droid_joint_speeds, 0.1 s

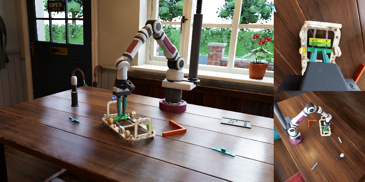R joints 15 42 95 -14 51 91, 418 -116 67, 0 0 -100, -87 50 0, 17. Camera 1375 488 471, -85 -46 -24, -49 87 3

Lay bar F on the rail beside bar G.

[0.00, 0.00, 0.03, 0.01, -0.04, 0.01, 0.91]
